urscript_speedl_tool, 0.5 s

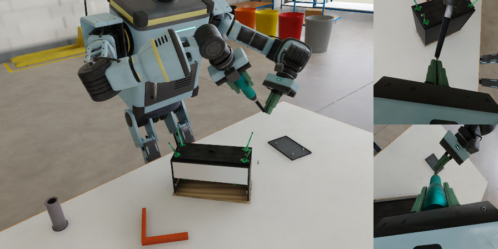R 148 369 907, 50 77 39, 85 -51 -8, 36. L 246 500 988, -51 78 -37, -60 0 80, 2. Base. Camera 716, -3 48 88, 100 7 0

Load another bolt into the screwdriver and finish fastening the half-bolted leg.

speedl(in_tool([0.002, 0.000, -0.011, 0.00, 0.00, 0.00]), a=5) # right
rq_move(255) # right
speedl(in_tool([0.000, 0.000, -0.001, 0.00, 0.00, 0.00]), a=5) # left
rq_move(255) # left
set_base([0.000, 0.000, 0.000])
